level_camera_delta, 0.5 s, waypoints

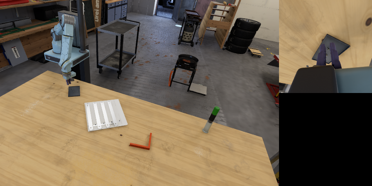R -526 880 1255, 0 100 0, 53 0 85, 11. Base. Camera 1691, 7 58 81, 99 -12 0

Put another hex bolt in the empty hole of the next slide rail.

R500521500 B500500500
